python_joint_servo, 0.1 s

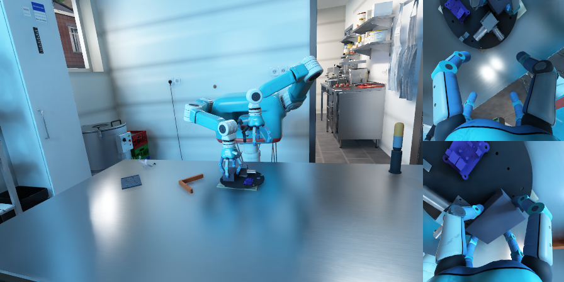R joints 96 17 -87 60 -83 78 -26, 537 -4 46, 2 0 -100, -5 -100 0, 47, tips 0 -30 123, 47 0 123, 0 30 123, -46 0 123. L joints 124 47 -106 104 -59 68 -21, 429 108 170, 0 0 -100, -1 -100 0, 101, tips 0 57 123, 57 0 123, 0 -57 123, -57 0 123. Torso joints 332. Base. Camera 1599 291 483, -91 -32 -24, -31 95 -9
right.servo_j([1.684, 0.296, -1.513, 1.042, -1.441, 1.370, -0.456])
right.gripper.move(0.047)
right.move_thumb(0.000, -0.030, 0.123)
right.move_index(0.047, 0.000, 0.123)
right.move_middle(0.000, 0.030, 0.123)
right.move_ring(-0.046, 0.000, 0.123)
left.servo_j([2.161, 0.821, -1.853, 1.823, -1.037, 1.178, -0.365])
left.gripper.move(0.101)
left.move_thumb(0.000, 0.057, 0.123)
left.move_index(0.057, 0.000, 0.123)
left.move_middle(0.000, -0.057, 0.123)
left.move_ring(-0.057, 0.000, 0.123)
torso.move(0.332)
base.move(0.000, 0.000, 0.000)

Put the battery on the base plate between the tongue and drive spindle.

right.servo_j([1.685, 0.296, -1.513, 1.043, -1.441, 1.370, -0.456])
right.gripper.move(0.032)
right.move_thumb(0.000, -0.018, 0.119)
right.move_index(0.024, 0.003, 0.117)
right.move_middle(0.000, 0.009, 0.113)
right.move_ring(-0.022, 0.003, 0.117)
left.gripper.move(0.100)
left.move_middle(0.000, -0.058, 0.123)
left.move_ring(-0.058, 0.000, 0.123)
